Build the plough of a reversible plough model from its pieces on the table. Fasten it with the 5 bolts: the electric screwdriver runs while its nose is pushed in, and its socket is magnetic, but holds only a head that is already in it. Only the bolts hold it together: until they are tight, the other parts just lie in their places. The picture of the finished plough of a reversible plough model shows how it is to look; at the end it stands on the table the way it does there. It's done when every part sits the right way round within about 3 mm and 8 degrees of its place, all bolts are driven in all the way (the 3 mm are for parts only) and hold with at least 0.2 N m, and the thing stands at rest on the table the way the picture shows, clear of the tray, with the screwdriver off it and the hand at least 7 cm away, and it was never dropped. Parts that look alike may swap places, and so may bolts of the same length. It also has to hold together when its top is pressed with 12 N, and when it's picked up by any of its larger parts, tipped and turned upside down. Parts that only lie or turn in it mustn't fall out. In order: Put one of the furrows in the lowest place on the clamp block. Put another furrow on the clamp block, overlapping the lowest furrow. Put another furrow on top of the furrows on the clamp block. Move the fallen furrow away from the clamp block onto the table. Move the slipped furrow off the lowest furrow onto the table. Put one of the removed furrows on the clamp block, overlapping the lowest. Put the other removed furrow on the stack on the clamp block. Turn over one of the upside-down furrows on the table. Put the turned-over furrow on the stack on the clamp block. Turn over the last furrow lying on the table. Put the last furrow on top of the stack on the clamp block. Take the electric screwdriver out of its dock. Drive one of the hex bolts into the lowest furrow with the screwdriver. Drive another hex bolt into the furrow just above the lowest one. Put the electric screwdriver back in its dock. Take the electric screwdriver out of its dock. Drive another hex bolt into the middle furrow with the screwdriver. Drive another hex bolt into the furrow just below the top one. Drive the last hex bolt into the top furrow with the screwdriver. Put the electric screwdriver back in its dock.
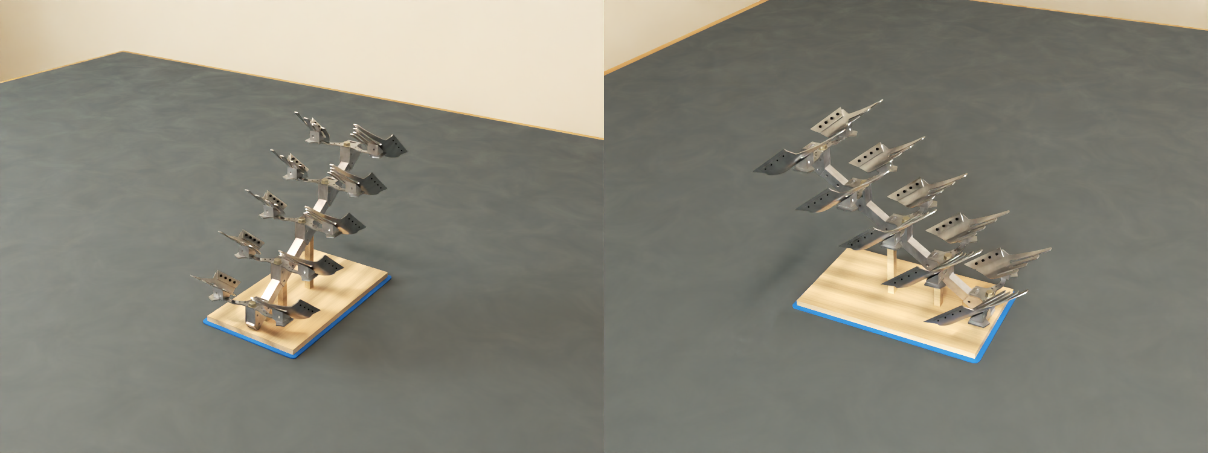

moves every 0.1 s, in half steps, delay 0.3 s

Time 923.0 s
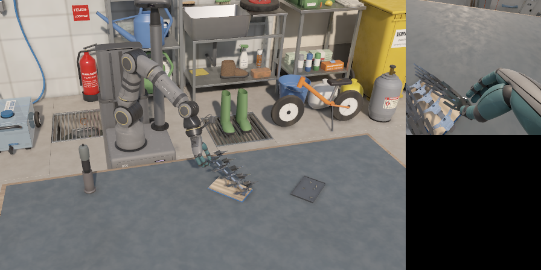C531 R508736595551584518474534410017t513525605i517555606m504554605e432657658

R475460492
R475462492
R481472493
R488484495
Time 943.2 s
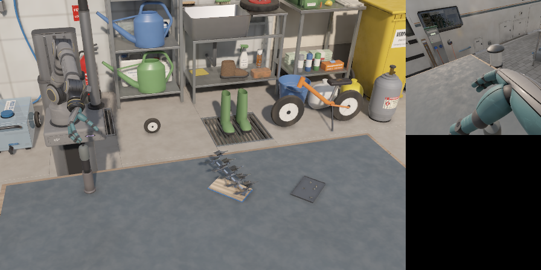C531 R396702586570559461446508416072t513497605i518581606m503582605e347660700

R500538500
R498522501
hold
hold
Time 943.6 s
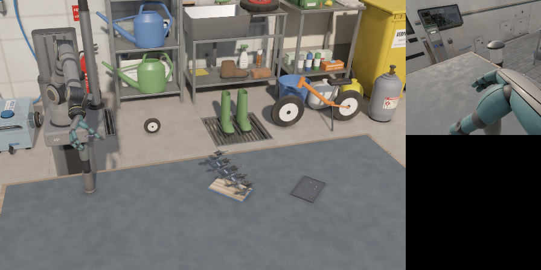C531 R397710586571559461447508416072t513497605i518581606m503582605e349661699

hold
hold
hold
hold
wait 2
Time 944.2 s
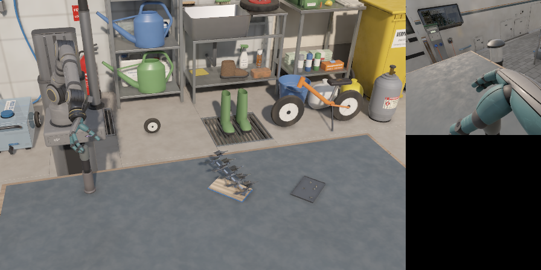C531 R397712586571559461447508416072t513497605i518581606m503582605e350662699

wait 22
R499504498
R498512499
R496528499
R493544498
R493556498
R495564497
R496564499
